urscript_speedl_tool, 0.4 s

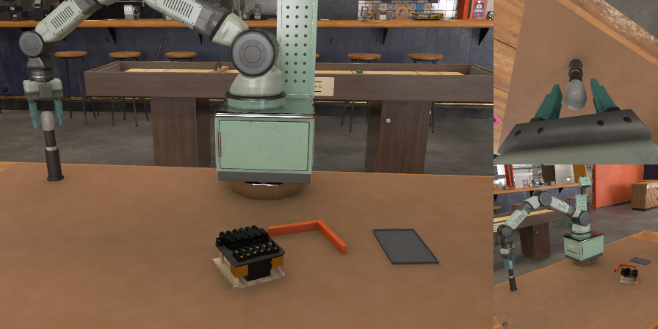R -579 327 1364, 0 100 1, 85 0 53, 56. Camera 502, 0 32 95, 100 0 0

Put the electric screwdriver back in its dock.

speedl(in_tool([0.009, -0.002, -0.134, 0.00, 0.00, 0.00]), a=5)
rq_move(104)
